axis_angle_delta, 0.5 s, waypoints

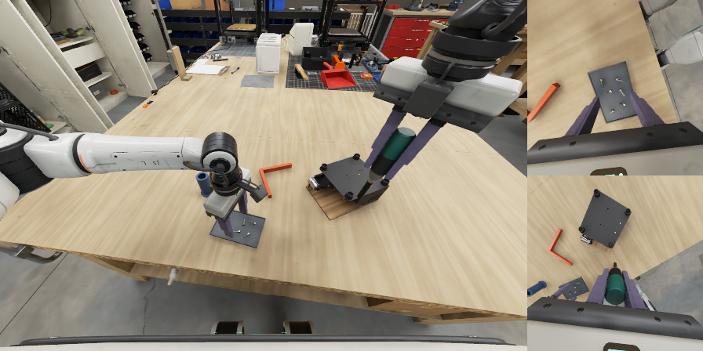R 388 -227 269, 1 1 -100, -75 -67 -1, 30. L 394 78 38, 0 0 -100, -91 41 0, 72. Base. Head 0 48. Camera 149 0 509, 67 0 -74, 0 -100 0

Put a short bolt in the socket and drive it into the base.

right position: 0.0 0.0 0.1; gripper: 0.0
left position: 0.2 0.8 0.3; rotation: 0.01 0.00 -1.00 36.5; gripper: 1.0
base: 0.0 0.0 0.0
